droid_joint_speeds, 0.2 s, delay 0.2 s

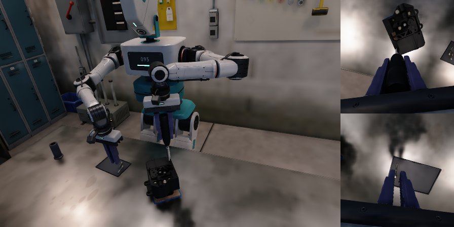R joints 77 3 -84 58 -100 91 -126, 519 -1 74, -9 0 -100, 1 -100 0, 12. L joints 98 50 -89 102 -83 97 -102, 458 240 218, 0 0 -100, 42 -91 0, 33. Torso joints 347. Base. Camera 1073 581 703, -78 -40 -48, -41 91 -9

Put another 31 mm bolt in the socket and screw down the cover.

[0.00, 0.00, 0.00, 0.00, 0.00, 0.00, 0.01, 0.90, 0.01, 0.02, 0.01, 0.00, 0.01, 0.02, -0.02, 1.00, 0.000, 0.000, 0.000, 0.00]
